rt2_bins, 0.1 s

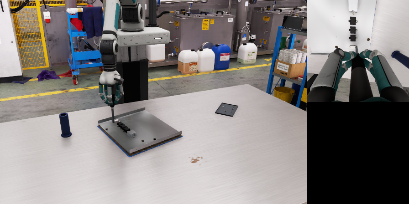R 541 -267 136, 7 -2 -100, -63 -78 -3, 22, tips 0 -20 146, 19 -5 146, 11 15 147, -11 15 146, -19 -6 146. Base. Camera 1704 -528 650, -85 35 -40, 38 93 0

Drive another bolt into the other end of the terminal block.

0 128 128 133 128 128 128 213 128 128 128 128 128 128 128 128 128 128 128 128 128 128 128 128 128 128
